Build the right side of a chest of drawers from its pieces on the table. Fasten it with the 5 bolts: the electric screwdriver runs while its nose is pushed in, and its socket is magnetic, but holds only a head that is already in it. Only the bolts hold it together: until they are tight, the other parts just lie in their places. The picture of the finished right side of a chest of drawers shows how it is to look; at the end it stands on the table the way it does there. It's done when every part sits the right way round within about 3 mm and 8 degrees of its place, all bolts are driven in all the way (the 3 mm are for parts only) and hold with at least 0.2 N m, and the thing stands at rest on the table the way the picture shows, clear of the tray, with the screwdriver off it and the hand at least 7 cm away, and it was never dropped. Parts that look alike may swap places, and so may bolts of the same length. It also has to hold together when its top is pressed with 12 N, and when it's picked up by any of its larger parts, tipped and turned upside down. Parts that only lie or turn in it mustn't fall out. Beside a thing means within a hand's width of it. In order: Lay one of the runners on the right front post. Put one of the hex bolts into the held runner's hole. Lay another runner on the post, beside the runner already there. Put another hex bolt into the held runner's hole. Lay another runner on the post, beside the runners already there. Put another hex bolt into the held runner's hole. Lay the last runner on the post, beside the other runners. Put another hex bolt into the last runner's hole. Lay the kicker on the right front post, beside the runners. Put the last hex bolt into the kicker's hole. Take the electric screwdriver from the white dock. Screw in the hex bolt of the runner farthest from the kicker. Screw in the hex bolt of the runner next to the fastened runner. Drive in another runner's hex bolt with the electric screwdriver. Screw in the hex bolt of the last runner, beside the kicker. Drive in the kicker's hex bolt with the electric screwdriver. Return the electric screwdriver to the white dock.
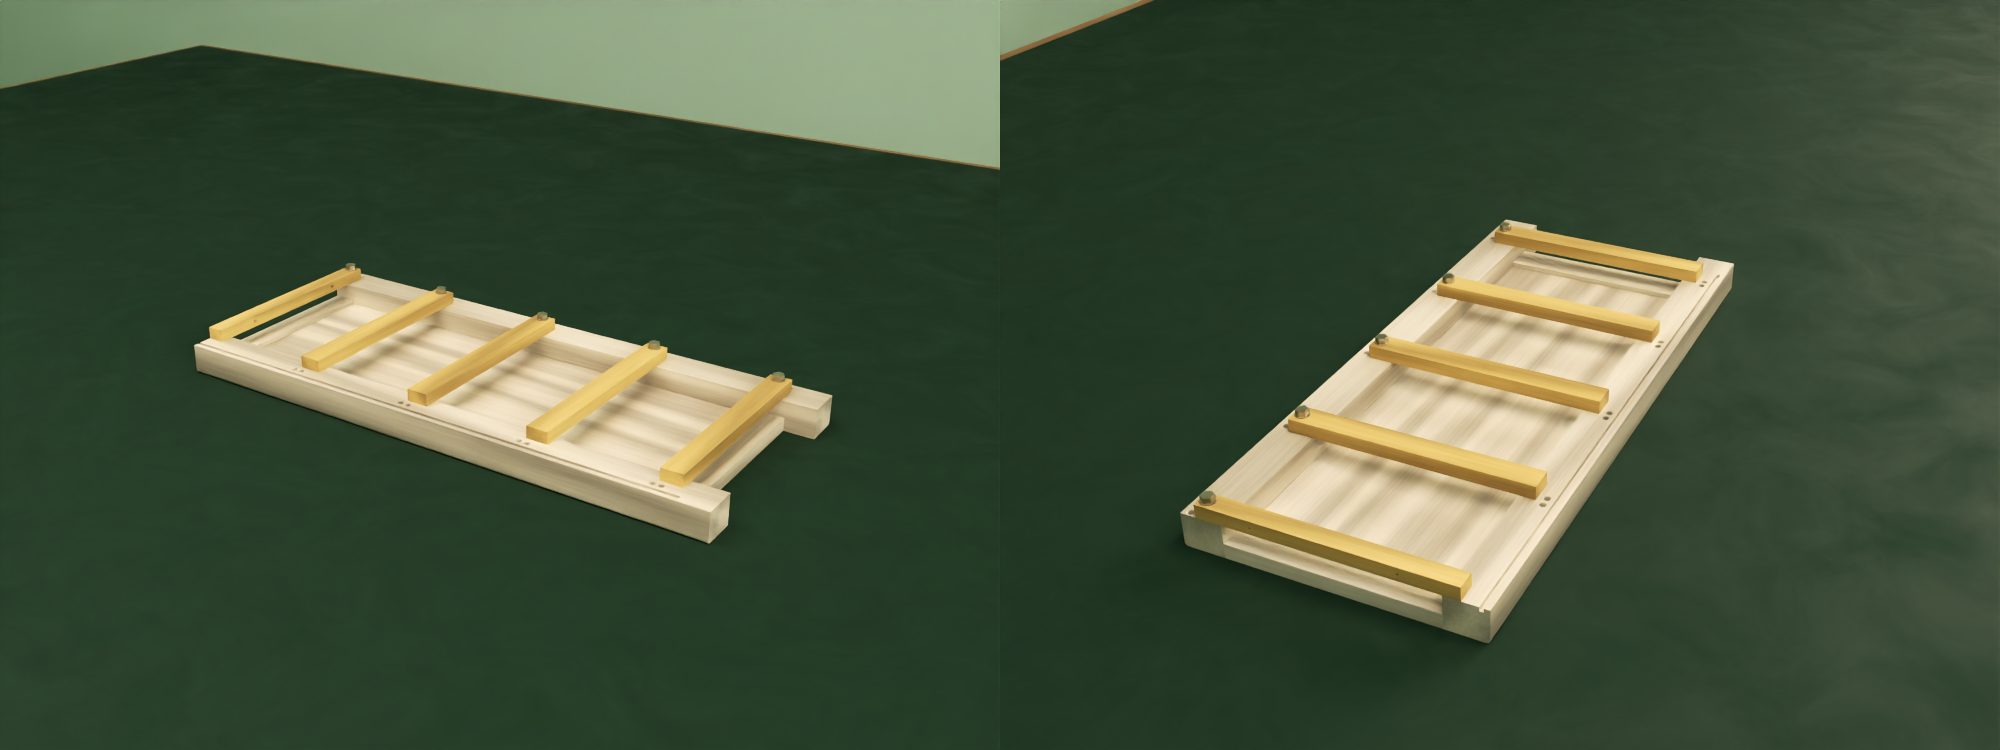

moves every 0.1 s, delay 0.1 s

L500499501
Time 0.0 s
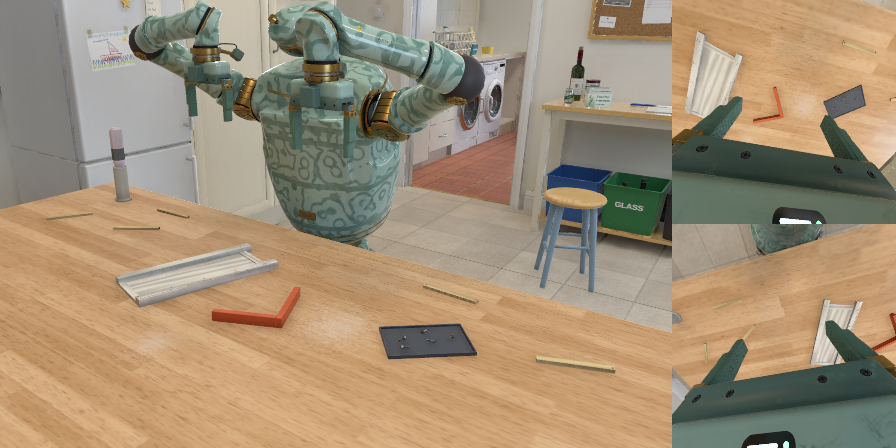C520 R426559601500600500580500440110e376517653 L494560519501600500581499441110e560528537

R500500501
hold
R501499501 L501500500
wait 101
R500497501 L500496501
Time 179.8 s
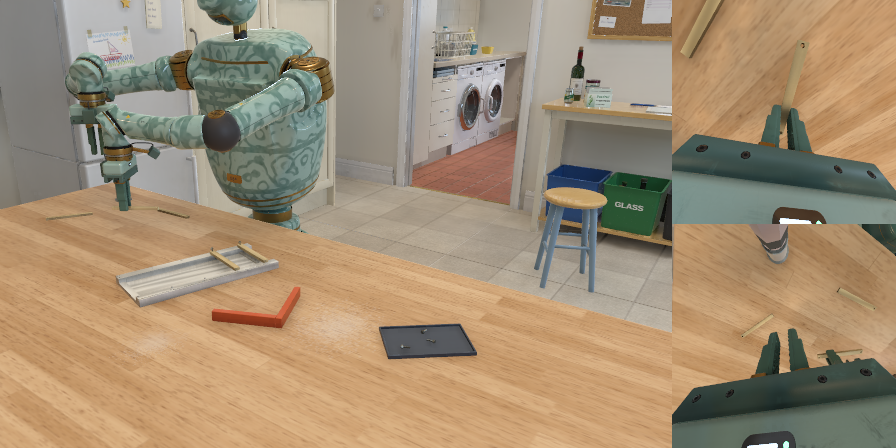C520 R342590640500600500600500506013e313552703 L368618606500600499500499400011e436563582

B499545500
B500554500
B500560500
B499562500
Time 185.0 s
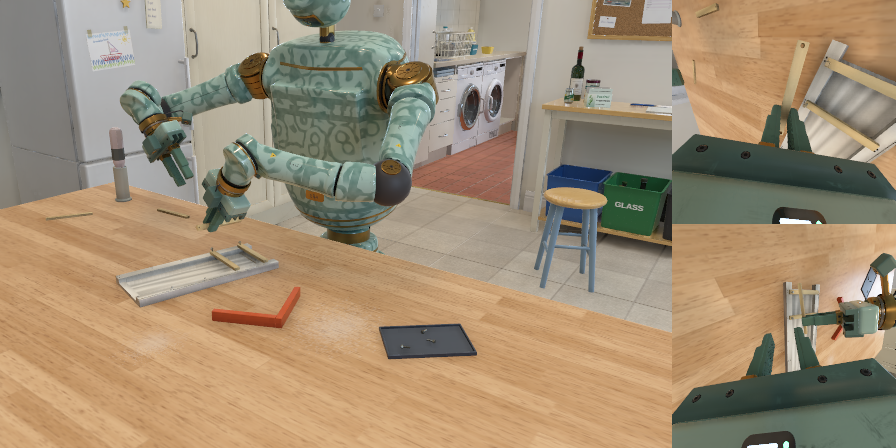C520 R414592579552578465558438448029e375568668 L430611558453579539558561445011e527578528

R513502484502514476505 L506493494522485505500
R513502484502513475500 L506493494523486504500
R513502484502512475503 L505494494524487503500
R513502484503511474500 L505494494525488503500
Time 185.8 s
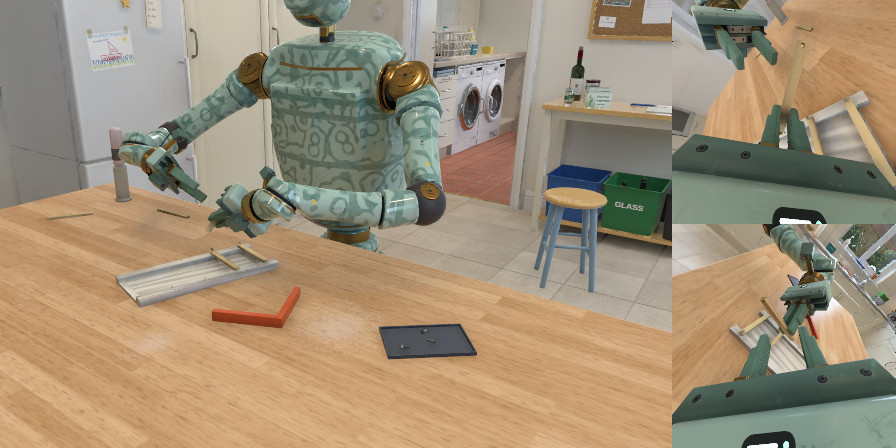C520 R425594565578530445479429433040e384585667 L435605552427537557559577526011e546590535

R511502486504504479503 L506494494526495501500
R511501488503503484500 L504494496523496501500
R510501489502502487500 L501494497521497501500
R509501490501501491500 L499496500516498501500
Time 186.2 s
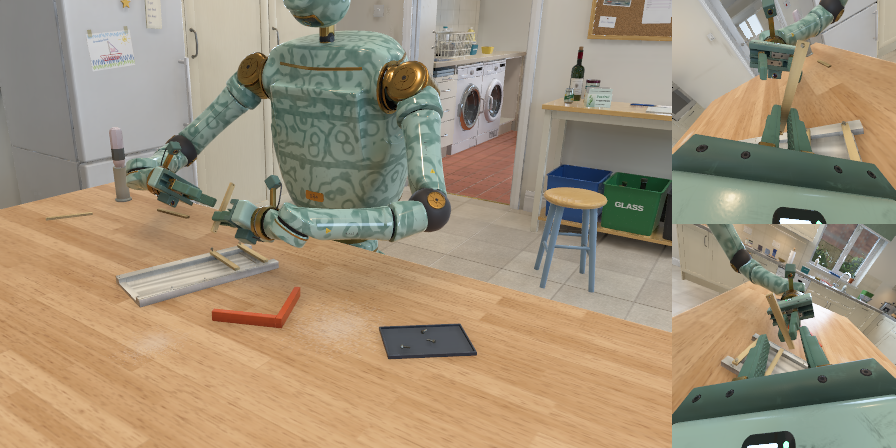C520 R430596558581508441455445430043e391593663 L437603549421512561554561558011e549595539

R508501492501500494500 L497497502511499501500
R507500495501500497500 L497498502506499500500
R505499497 L497499503502500500500
hold
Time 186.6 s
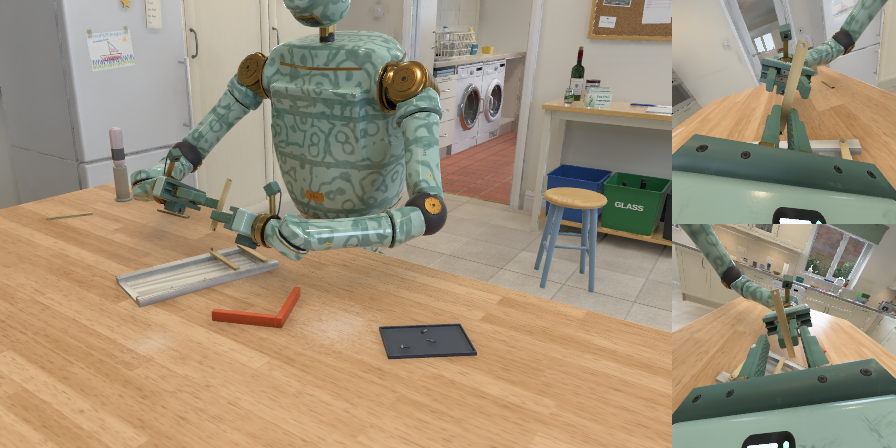C520 R433596555581500441449451430043e394596659 L436601549420500560552549570011e548598542

R501500500
hold
hold
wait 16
R501499500500500500503
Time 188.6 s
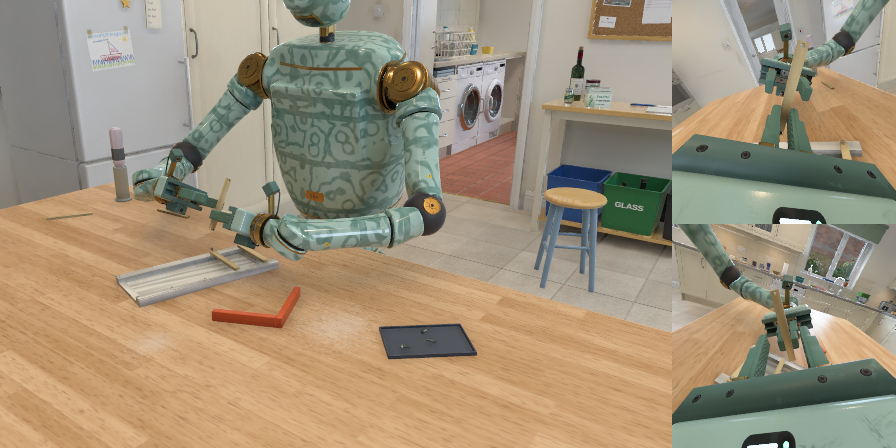C520 R434596554581500441449451430043e394596659 L436602549420500560552549569011e547598542

R503497499
R506495498500500500487
R510494498
R511493497500500500483
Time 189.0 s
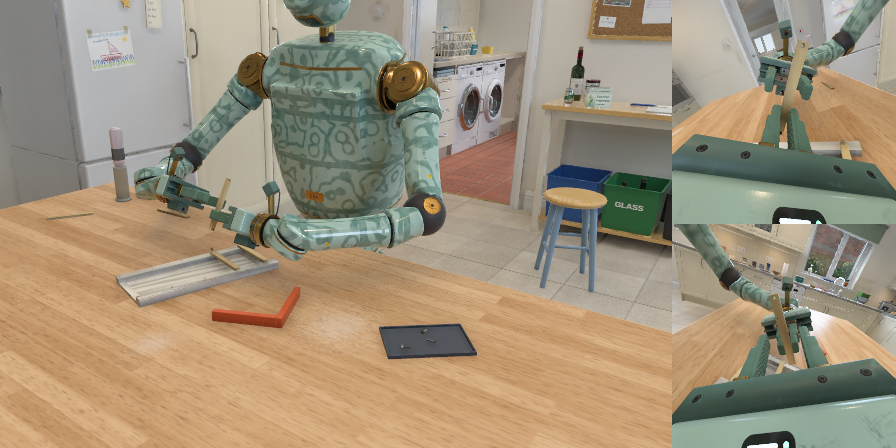C520 R436595554581501441449451430033e394596659 L436602549420500560552549569011e547598542

R510495496
R508497497500500500497
R505498498
hold
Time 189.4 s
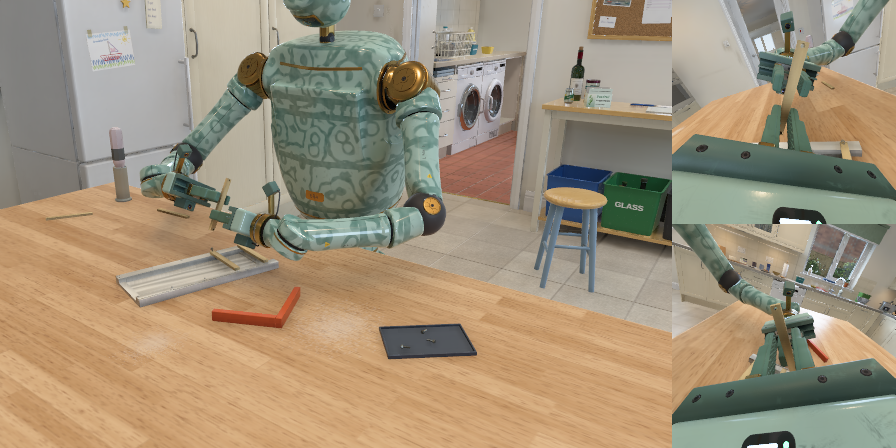C520 R440593552581501441449451429022e395596657 L436602549420500560552549569011e547598542

hold
R500500500500500500478
hold
hold
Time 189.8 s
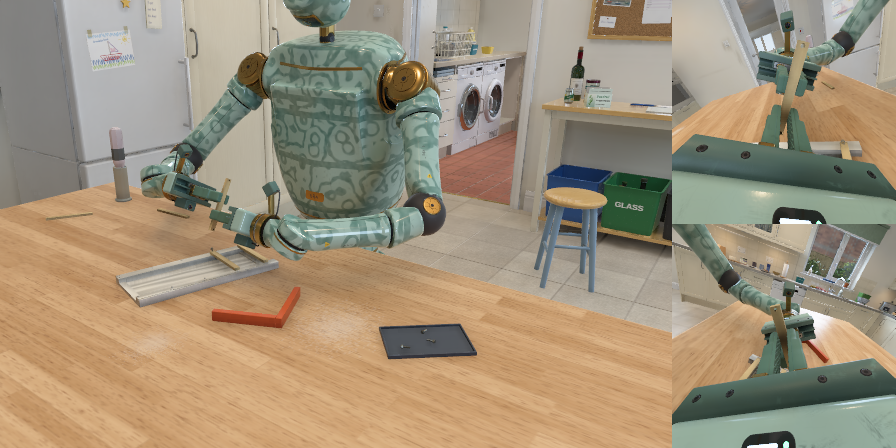C520 R440593552581501441449451430011e395596657 L436602549420500560552549569011e547598542

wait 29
L500499501500500500514
R501499501 L500499501500500500513
hold
L502500499
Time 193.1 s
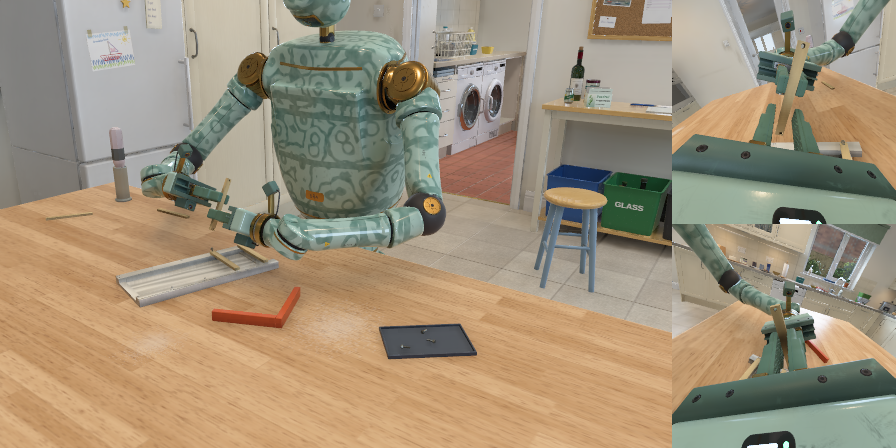C520 R440593552581501441449451429011e395596657 L435601549420500560552549570024e547598542

L505500496
L510500493
L515500490500500500504
L522499485497500499500
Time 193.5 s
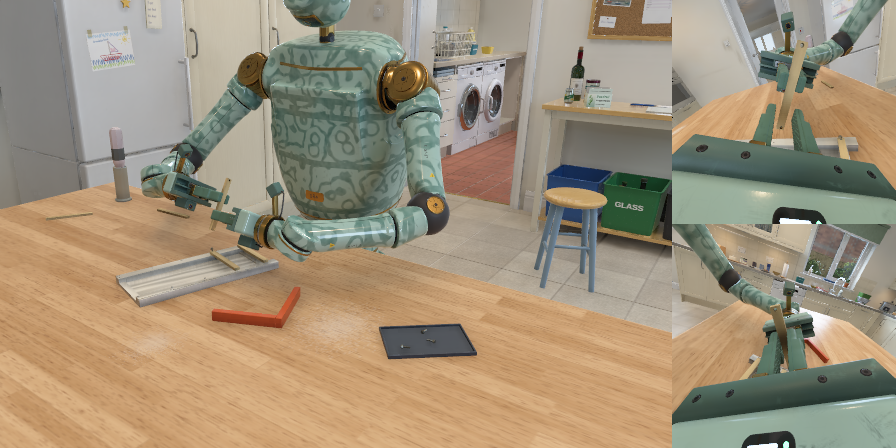C520 R440593552581501441449451429011e395596657 L439602547420500560552549570025e549598542

R499499501 L527499480494500498497
R498499501 L531501477490501497500
R498500502 L534502474486502495500
R497500502 L537502472482503494500
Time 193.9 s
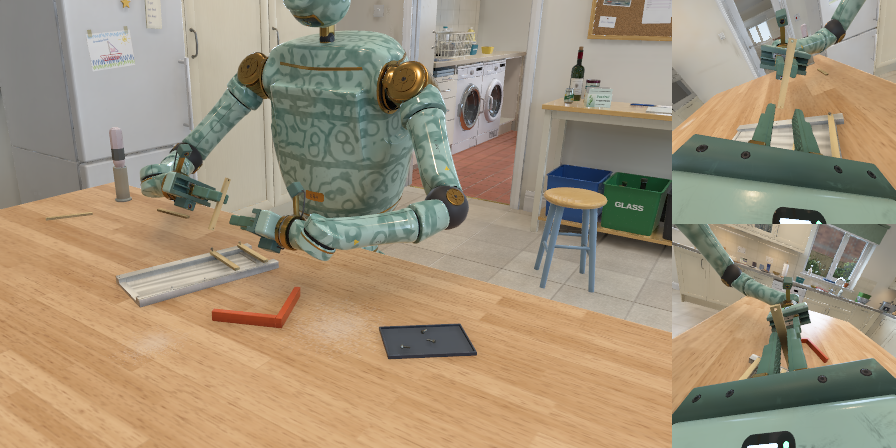C520 R439593552581501441449451429011e395596657 L451602538421511560555555563025e558593539

R497499503499500500500 L539502471479504493497
R498499503 L540503470478505491507
R499500502 L539504470478505491500
R499500501 L540506469477506491500
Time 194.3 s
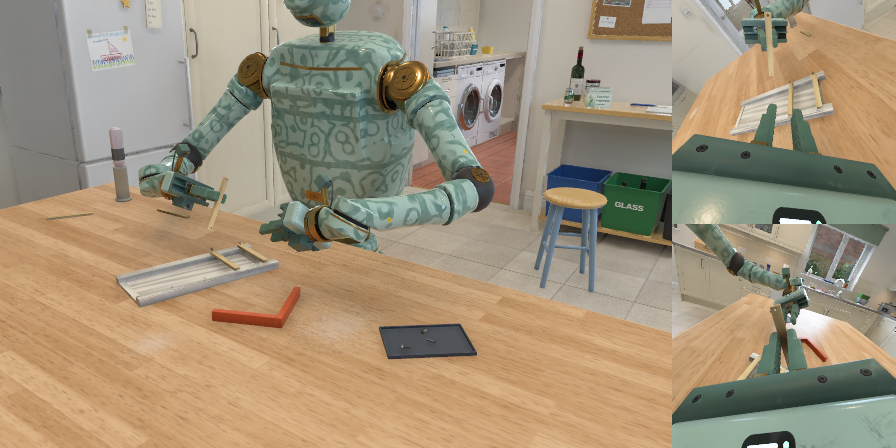C520 R438593553581500441449451430011e395596658 L468603524427538556565565541022e568582533

L541507469477508490497
L542508469478509489507
L542509469479509489500
L543509469480510489500
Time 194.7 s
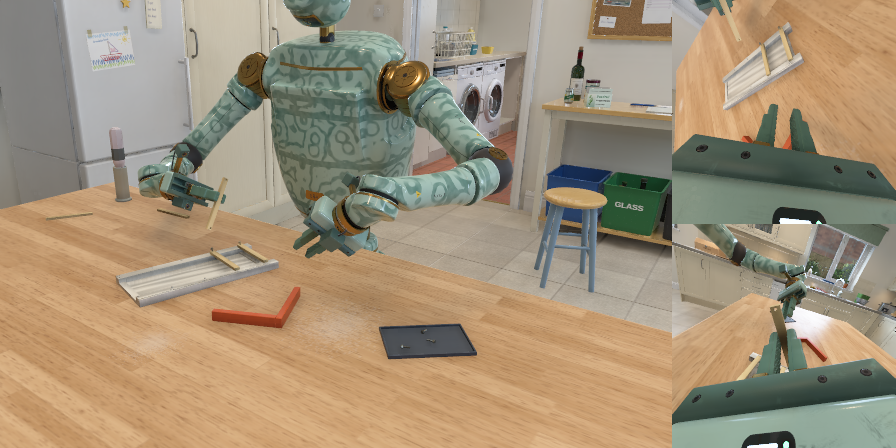C520 R438593553581500441449451430011e395596658 L486607511440565546577563510019e576572530

L543509468480511488497
L542510468481511488507
L541511469482512488500
L542510468482513487500
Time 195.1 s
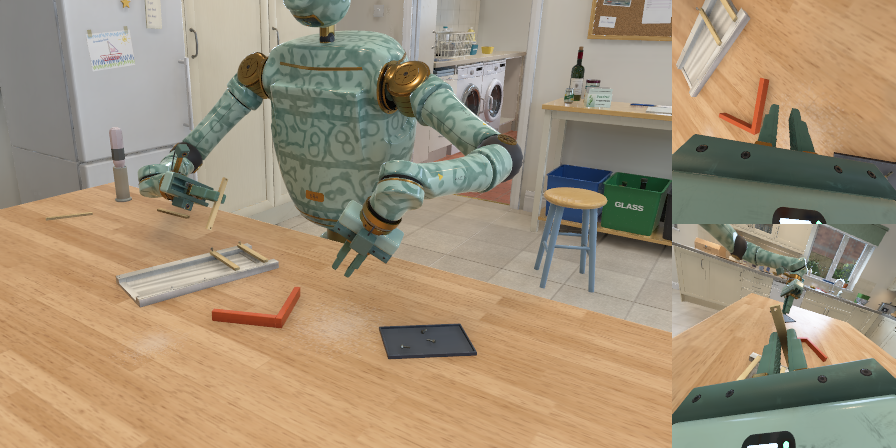C520 R438593553581500441449451430011e395596658 L505611496460586532586548480016e579565529

L544510467482513486497
L543511468483513486507
L540513470485513486500
L535514473487511486500
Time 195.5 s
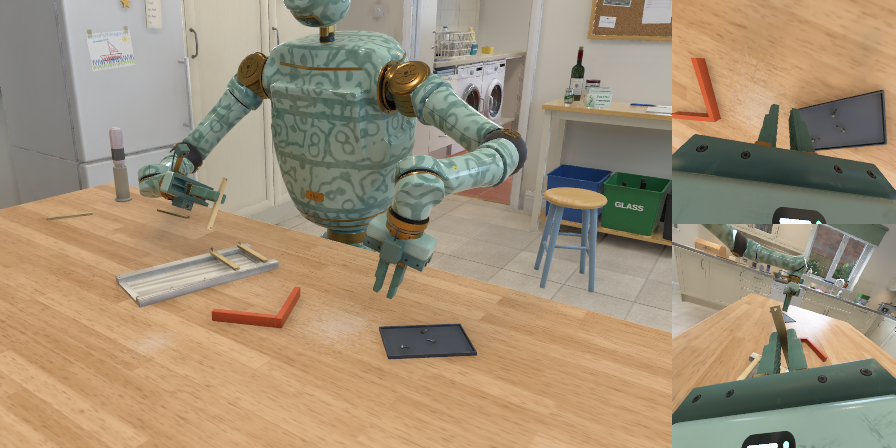C520 R438593553581500441449451430011e395596658 L524616482483597514586522454016e581562529

L529515477490509489500
L521514483493507492500
L512512490495505494500
L505510495
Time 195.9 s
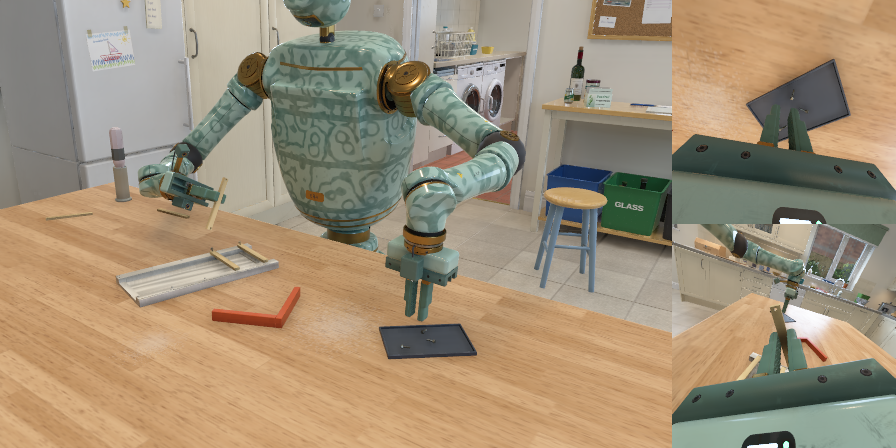C520 R438593553581500441449451430011e395596658 L536622473498600503581503441013e580563529

L500507499498501499500
L499503500
hold
hold
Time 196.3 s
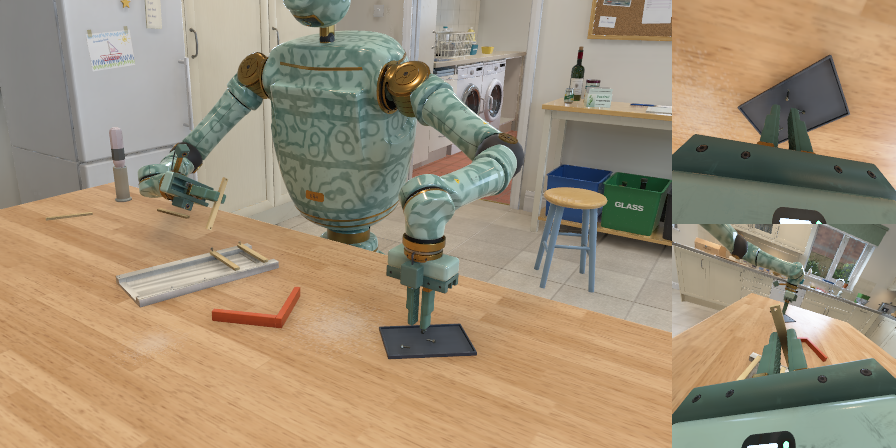C520 R438593553581500441449451430011e395596658 L536625472500600501580500440013e580565529

hold
L500500501
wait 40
L500501501
L501502501
L501505502
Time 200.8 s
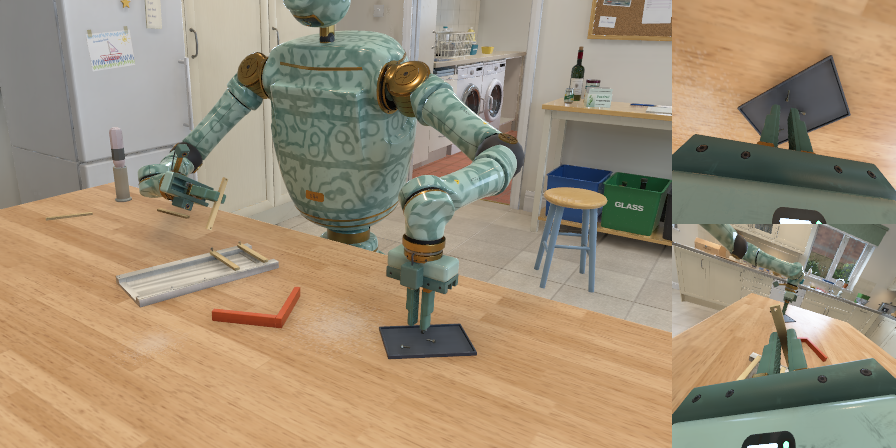C520 R438593553581500441449451430011e395596658 L536625472500600501580500440013e580565529

L502508503500499500500
L502509503
L502507502
L501505501
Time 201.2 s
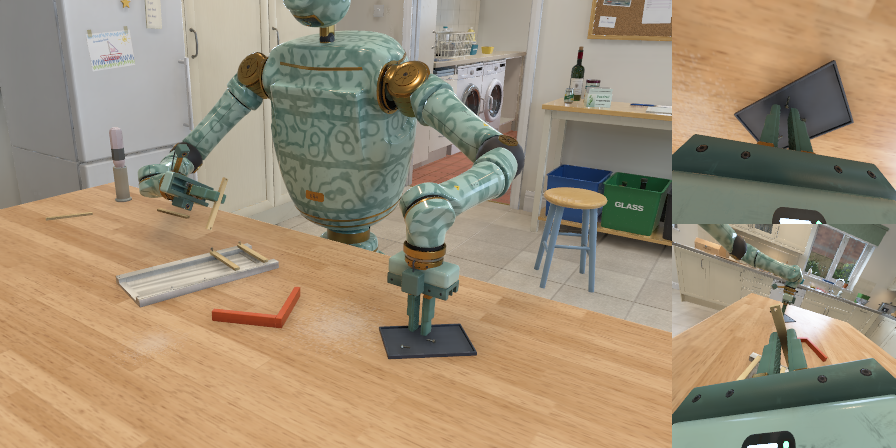C520 R438593553581500441449451430011e395596658 L537629473500600501581500441013e581566530

L500504500
L500502500
L500501501
L500501501
hold
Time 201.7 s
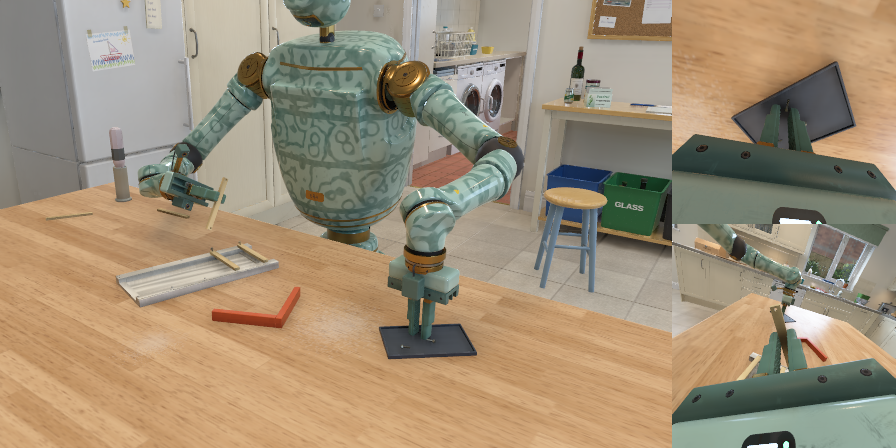C520 R438593553581500441449451430011e395596658 L537630473500600500581500441013e580566530

R500500500 L500501501500500500487
hold
hold
hold
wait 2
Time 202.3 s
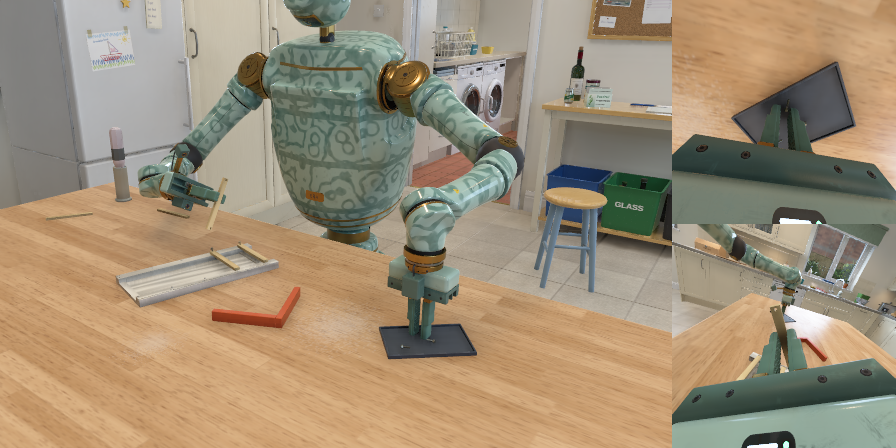C520 R438593553581500441449451430011e395596658 L537630473500600500581500441006e581566530

hold
hold
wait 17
R500500500501500501500 L500498500
R499501499502500503500 L500494500
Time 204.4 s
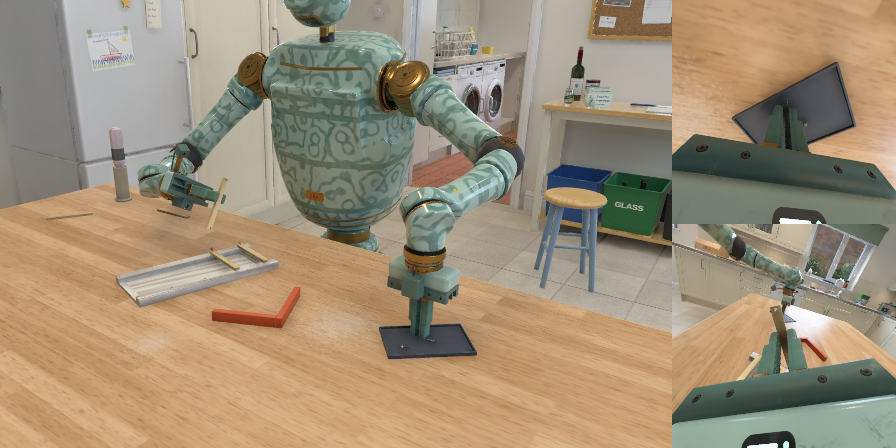C520 R438593553581500441449451430011e395596658 L537630473500600500581500441006e581566530

R498502499502500504500 L498487501
R498503499502499505500 L495482504501501501500
R498504498503499506500 L489479509501504503500
R498505497504499507500 L482478513501507505500
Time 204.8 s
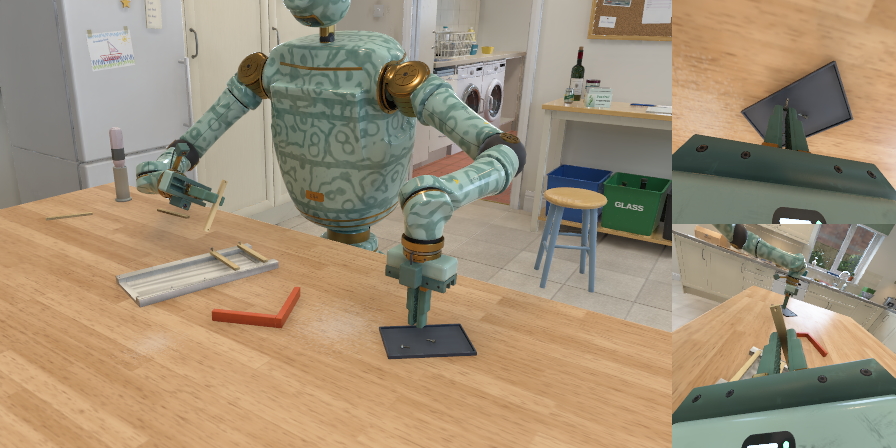C520 R437594552581508442453450428011e393594657 L535624474499600501580501439006e581565529

R497506497505499508500 L473478518502510507500
R495506496506499510500 L466481523503512509500
R494507496507498512500 L461483527503513510500e497504500
R495508496507498512500 L459483529502514511500
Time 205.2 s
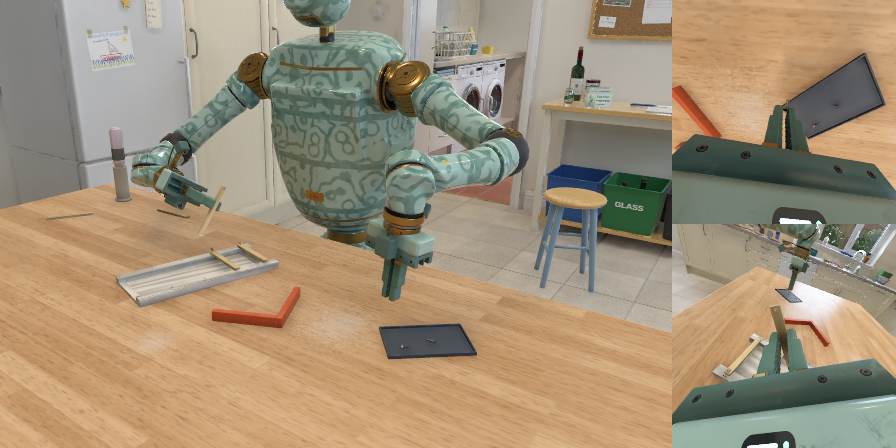C520 R436597550580523444461450423011e389589654 L522615483488599504568511428006e582562529

R495509496507498512500 L458484530502514512500
R494508496507498512500 L458484529501514512500
R494508496507498512500 L458485529501515512500
R494508496508498512500 L457485530500515513500
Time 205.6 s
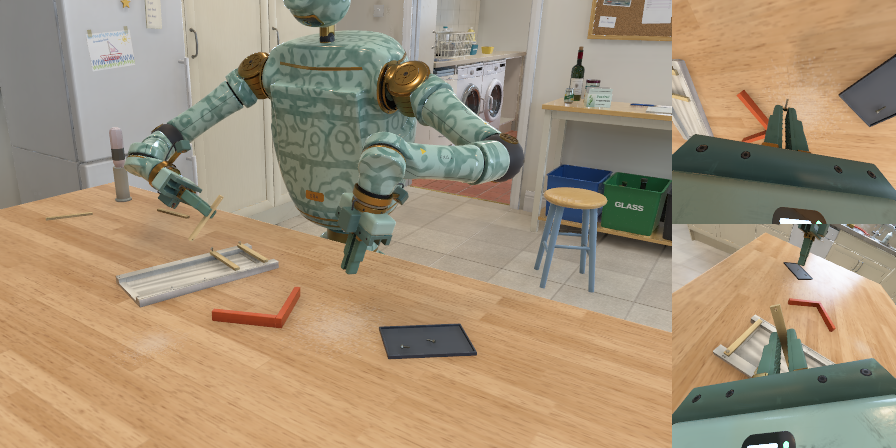C520 R433601549576543451472453416011e385582649 L504609496473596510548522415006e580565529

R494508496508497513500 L457486530499514513500
R494508496507497513500 L456487530499513513500
R493508496507498512500 L457488529498513513500e481518500
R492508496507498512500 L458489529497514514500
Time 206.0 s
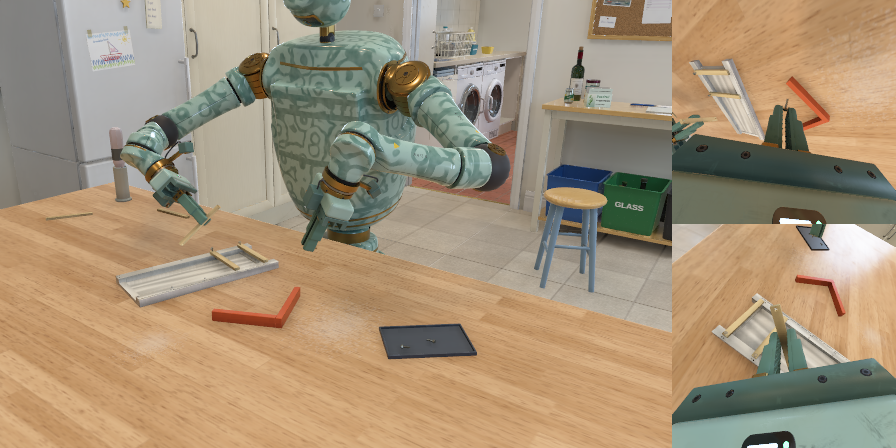C520 R430605547567562460484459410011e383575641 L484603509458589516524528407006e573569528

R493508496507497512500 L458490530497513514500
R494508496507497512500 L458491531497512514500
R493508496507498512500 L457493530496512514500
R493507496507498511500 L456493529495512515500
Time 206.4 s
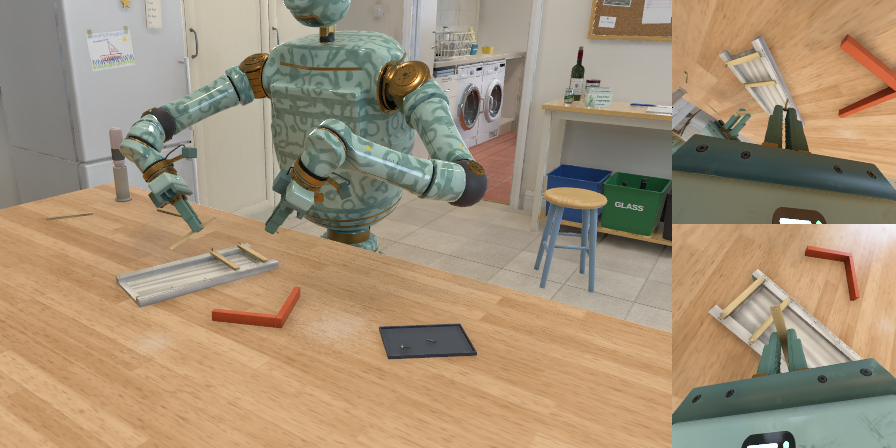C520 R427609545556577470495467406011e384569634 L466599522444580522499526403006e563577528

R495505497506498510500 L457493529495511515500e470524511
R496503498506498509500 L459493529494511515500
R497501499505498507500 L460495530494510515500
R499500499504498506500 L461498529494509514500
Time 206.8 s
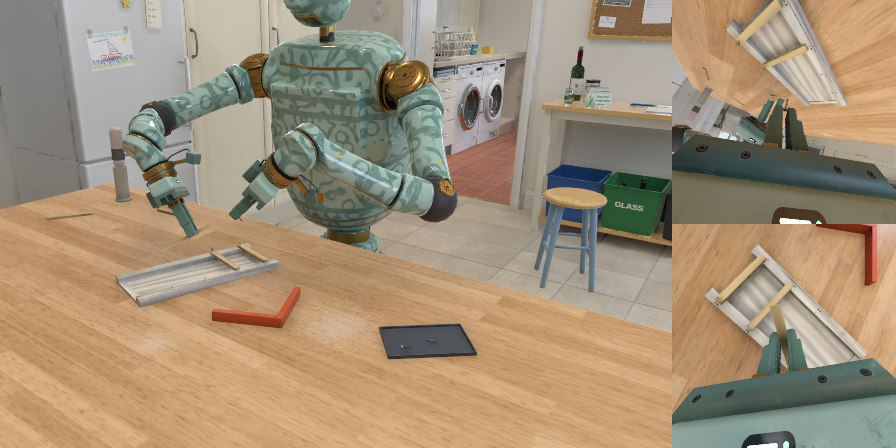C520 R425612543545587480502476403011e386564626 L446596535432568527476515404006e550587532

R500499500503499505500 L466502525495507512500
R501498501502499504500 L472504520496505509500e479517517
R501497501 L481507513497503506500
R501496500500500501500 L488507507498502504500
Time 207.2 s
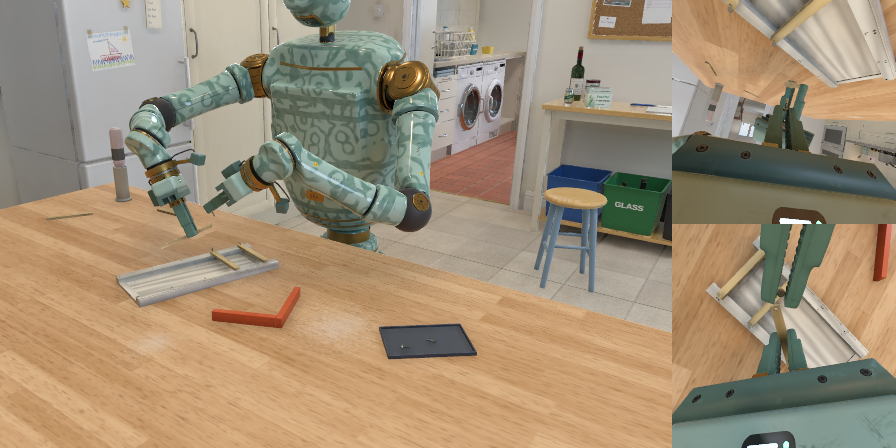C520 R425611543540590484505480402011e387561623 L432597545424558530465504406006e539595539

R502497501 L494507504
R502497501 L499505502
hold
R500499501
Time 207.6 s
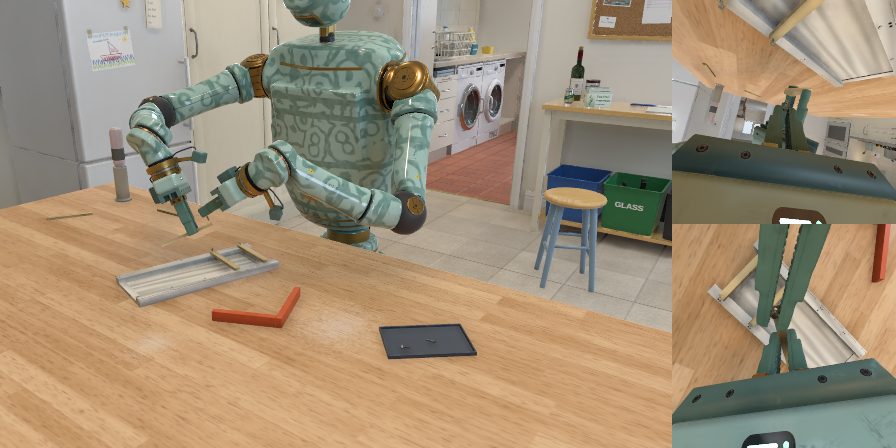C520 R425610543539591484505480402011e387560623 L430600546423556531464502407006e537598542

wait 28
L500500500
hold
L500501500
hold
L501502500
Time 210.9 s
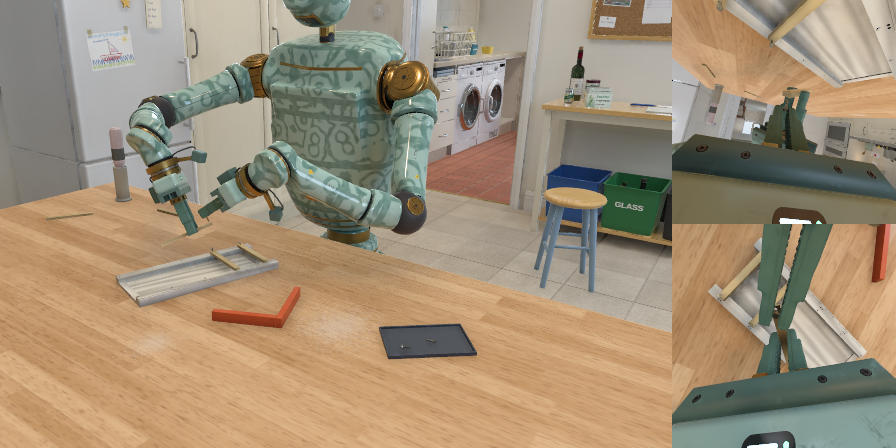C520 R425610543539591484505481402011e387560623 L430600546423556531464502407006e537598542

L502502500
L502501501
L503500503
L503500502
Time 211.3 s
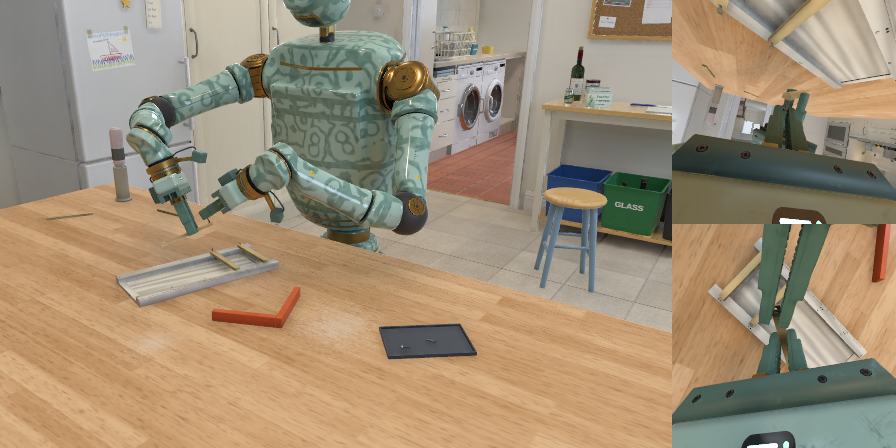C520 R425610543539591484505481402011e387560623 L430601546423556531464502407006e537598543

L503499500
L502499499
L501500498
L500500498
